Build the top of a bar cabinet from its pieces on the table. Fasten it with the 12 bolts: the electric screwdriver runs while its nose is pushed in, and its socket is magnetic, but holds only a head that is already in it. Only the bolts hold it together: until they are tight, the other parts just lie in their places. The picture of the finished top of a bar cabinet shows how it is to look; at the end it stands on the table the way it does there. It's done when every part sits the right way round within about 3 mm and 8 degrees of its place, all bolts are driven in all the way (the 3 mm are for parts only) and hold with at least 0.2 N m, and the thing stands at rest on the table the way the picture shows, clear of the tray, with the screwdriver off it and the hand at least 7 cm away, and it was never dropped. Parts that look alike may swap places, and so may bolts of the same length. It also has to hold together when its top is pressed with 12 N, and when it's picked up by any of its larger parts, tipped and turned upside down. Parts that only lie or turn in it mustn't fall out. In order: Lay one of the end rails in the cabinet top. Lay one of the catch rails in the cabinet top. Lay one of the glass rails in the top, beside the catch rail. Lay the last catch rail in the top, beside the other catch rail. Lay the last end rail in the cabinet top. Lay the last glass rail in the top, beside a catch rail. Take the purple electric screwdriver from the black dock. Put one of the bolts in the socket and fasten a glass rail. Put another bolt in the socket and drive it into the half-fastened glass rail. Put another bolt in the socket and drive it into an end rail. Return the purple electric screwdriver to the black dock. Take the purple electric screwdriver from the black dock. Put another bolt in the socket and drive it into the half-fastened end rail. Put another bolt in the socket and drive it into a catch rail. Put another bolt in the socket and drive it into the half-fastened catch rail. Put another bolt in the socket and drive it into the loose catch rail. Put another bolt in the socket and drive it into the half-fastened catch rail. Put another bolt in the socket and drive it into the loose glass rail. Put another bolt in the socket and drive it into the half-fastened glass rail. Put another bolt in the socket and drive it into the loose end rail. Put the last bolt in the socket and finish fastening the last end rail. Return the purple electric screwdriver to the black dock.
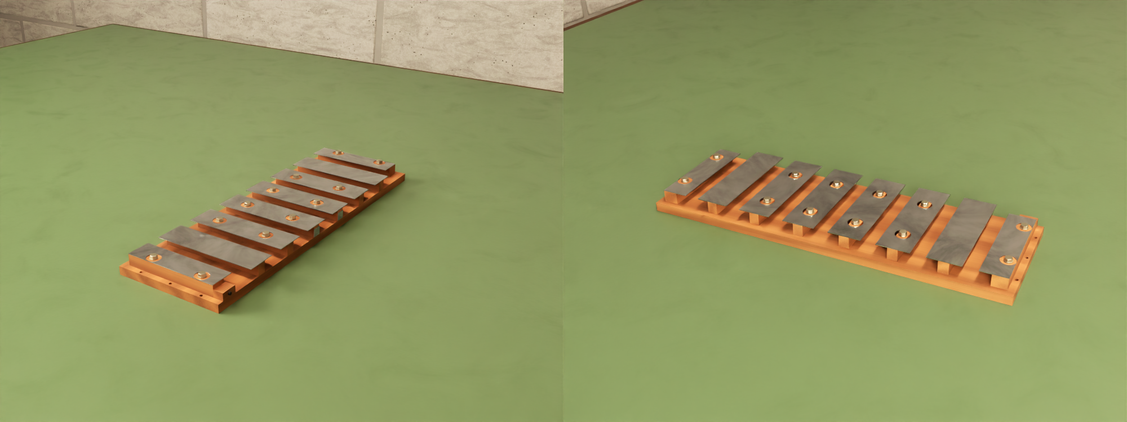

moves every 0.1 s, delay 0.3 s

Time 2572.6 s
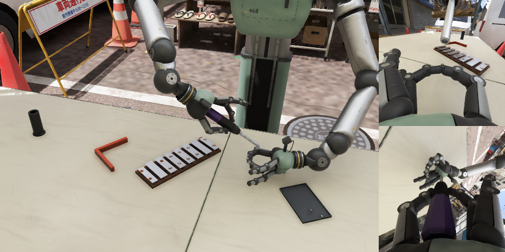C533 R528651477582558501545435561021t500478644i523587642m500517645r477578645e461579553 L547684475400500497497500600000t500508629i523415641m500494630r477416642e659641534

R499503500497498494500
R500502500499499497500
hold
Rm500466481
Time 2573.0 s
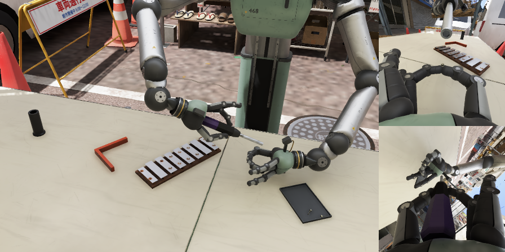C533 R528654476589546503532433567021t500478644i523587642m500517645r477578645e463584551 L547684475400500497497500600000t500508629i523415641m500494630r477416642e659641534

hold
L500499501
hold
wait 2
R501498502
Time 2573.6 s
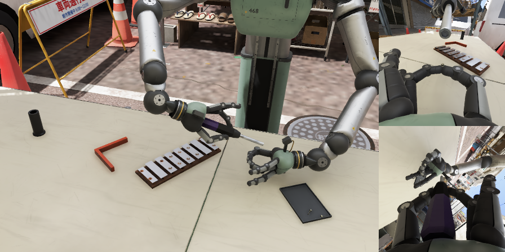C533 R528654476590544504530433568021t500478644i523587642m500517645r477578645e464586551 L547684475400500497497500600000t500508629i523415641m500494630r477416642e659641534

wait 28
R500498501
R500497500499499502500
R501494499498498505500
R502492499498497508500
R502490499498496511500
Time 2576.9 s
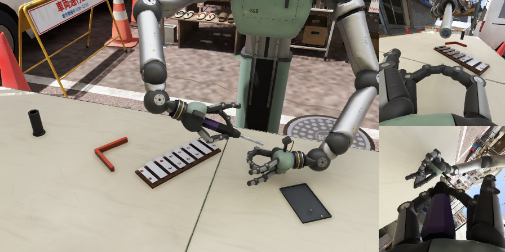C533 R528654476589545504531434568021t500478644i523587642m500517645r477578645e464585550 L546684475400500497497500600000t500508629i523415641m500494630r477416642e659641533

R503487498497494515500
R504485497496493518500
R506485496496492519500
R507486496497492519500
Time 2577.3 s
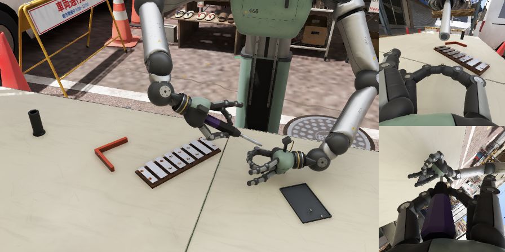C533 R528651474580559507537442573021t500478644i523587642m500517645r477578645e467575547 L546684475400500497497500600000t500508629i523415641m500494630r477416642e659641534

R509486498497492519500
R511487499496492520500
R512490500496492520500e537469490
R514492501496492519500
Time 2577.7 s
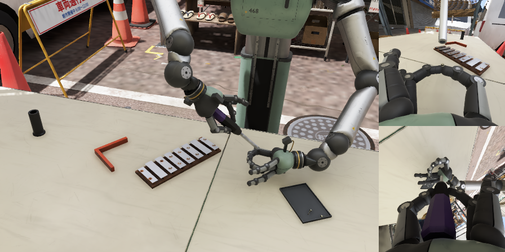C533 R531645473559580512542457580021t500478644i523587642m500517645r477578645e478560542 L547684475400500497497500600000t500508629i523415641m500494630r477416642e659641534

R517494502497492519500
R519496503497492519500e543486489
R519499503496493519500
R517501503496493518500e542499491
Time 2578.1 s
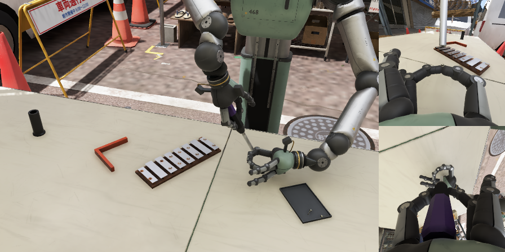C533 R536643472532594512541475588021t500478644i523587642m500517645r477578645e494547538 L547684475400500497497500600000t500508629i523415641m500494630r477416642e659642534

R515503504498494515500
R514503503498495512500 Lm500504498
R509502502498496509500e525506495
R504502503499498505500
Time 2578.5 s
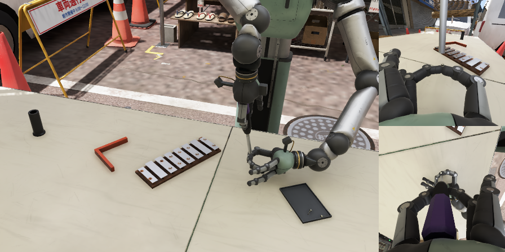C533 R544644473505599509536490593021t500478644i523587642m500517645r477578645e511545535 L547684475400500497497500600000t500508629i523415641m500494630r477416642e659641534

R501502502500499502500
R499502502
Re503508498
hold
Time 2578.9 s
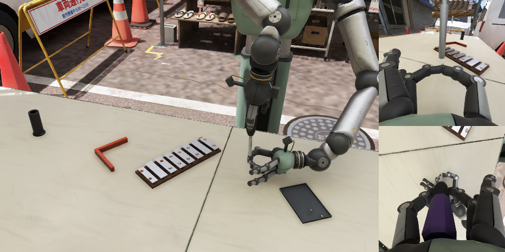C533 R546646473496600507533495594021t500478644i523587642m500517645r477578645e518546534 L547684475400500497497500600000t500508629i523415641m500494630r477416642e659641534

hold
hold
R499498502
hold
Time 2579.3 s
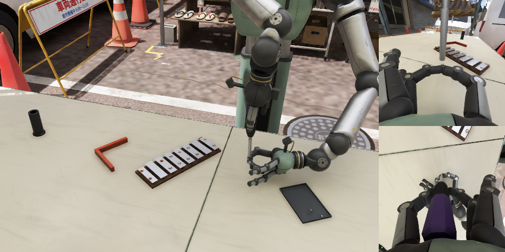C533 R546646473496600507533495594021t500478644i523587642m500517645r477578645e518548534 L547684475400500497497499600000t500508629i523415641m500494630r477416642e659642534

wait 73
Rm500467482
hold
hold
hold
hold
hold
hold
hold
hold
hold
hold
hold
hold
hold
hold
hold
hold
hold
hold
hold
hold
hold
hold
hold
hold
hold
hold
hold
hold
hold
hold
hold
hold
hold
hold
hold
hold
hold
hold
hold
hold
hold
hold
hold
hold
hold
hold
hold
L502499501
L506499500500500498500
L512498497501500494500
L519495492502500488500
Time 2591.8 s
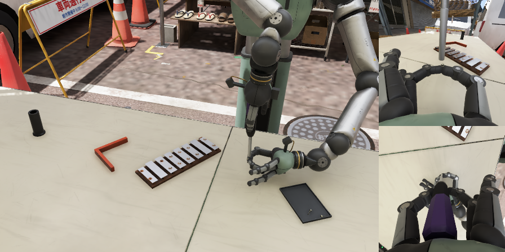C533 R546646473496600507533495594021t500478644i523587642m500517645r477578645e518548534 L547684475400500497497500600000t500508629i523415641m500494630r477416642e659642534

L525494485503500479500
L528496478505499470500
L529499473506498463500e507458468
L528501471506497459500
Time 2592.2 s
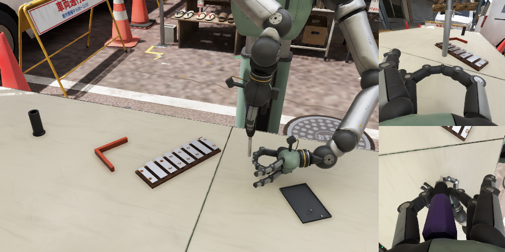C533 R546646473496600507533495594021t500478644i523587642m500517645r477578645e518548534 L554683472401514497497497600000t500508629i523415641m500494630r477416642e667636531

L526503470505496458500
L526506469504495457500
L525507470504495458500
L524510473503495460500
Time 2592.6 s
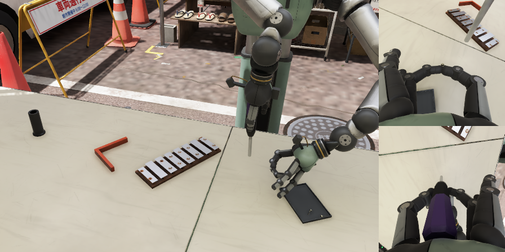C533 R546646473496600507533495594021t500478644i523587642m500517645r477578645e517547534 L567685460424564498489491599000t500507629i523415641m500494630r477416642e666618516

L520513478502496466500e425467477
R500498502 L514515484501496474500
L509514489499497483500
L504515497499499491500
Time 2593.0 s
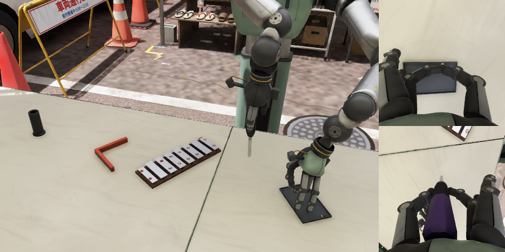C533 R546646473496600507533495594021t500478644i523587642m500517645r477578645e517548534 L580690447473596499477494597000t500507629i523415641m500494630r477416642e640603502

L501514502
L500512504m500505498
L500507503t500497497i500502501m500505497r500501501
Lt500496498i500503502r500503502
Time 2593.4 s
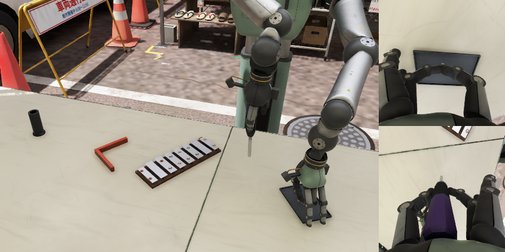C533 R546646473496600507533495594021t500478644i523587642m500517645r477578645e518548534 L584696442493600499473499596000t500507629i523415641m500494630r477416642e626601502

L500501503t500497498i500504502m500506496r500505502
Li500504502m500505497r500504502
Li500504502r500505502
Lr500505503
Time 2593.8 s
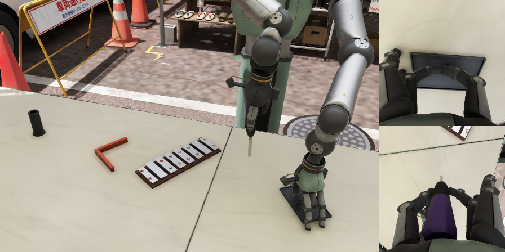C533 R546646474496600507533495594021t500478644i523587642m500517645r477578645e518548534 L584700442494600498472500596000t500506628i523417643m500495630r477416642e623603503

hold
Li500503501r500505502
hold
hold
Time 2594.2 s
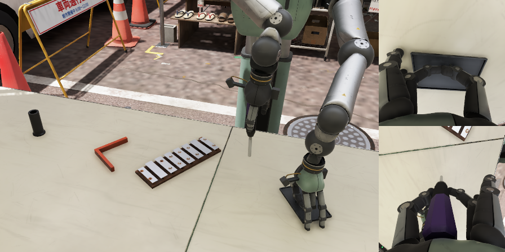C533 R546646473496600507533495594021t500478644i523587642m500517645r477578645e518548534 L584700441495600498472501596000t500506628i523421644m500496630r477418643e624603502

hold
L500502506
L500503506
L501504506r500504502
L500498503501500500500
hold
Lr500504502
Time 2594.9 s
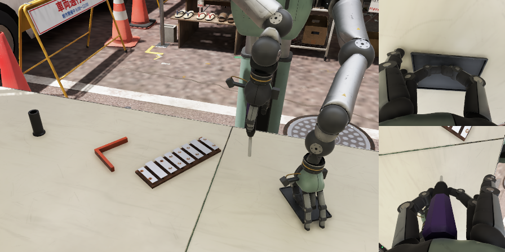C533 R546646473496600507533495594021t500478644i523587642m500517645r477578645e518548534 L584700442495600497472501596000t500506628i523421644m500496630r477417642e624603503

Lr500504502
hold
hold
hold
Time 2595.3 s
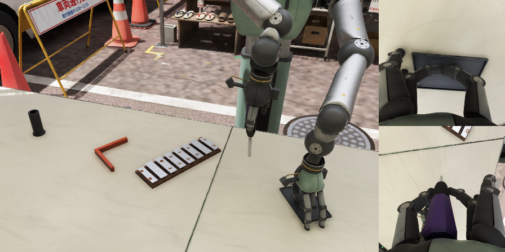C533 R546646473496600507533495594021t500478644i523587642m500517645r477578645e518548534 L584700441495600497472501596000t500506628i523422644m500496630r477419643e624603502

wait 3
L499499505501500501500r500502501
L499499505502501501500t500500499i500496498m500502498r500498499
Lt500504501i500484491m500497500r500490495
L499499504501500501500t500506501i500479487m500494501r500482488
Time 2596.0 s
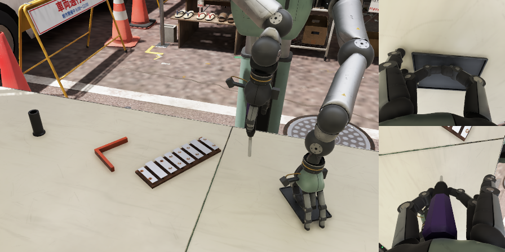C533 R546646473496600507533495594021t500478644i523587642m500517645r477578645e518548534 L584700441495600497472501596000t500506628i523422644m500496630r477419643e624603502

Li500485491m500494501r500483488
Li500491493r500488491
Li500494495
hold
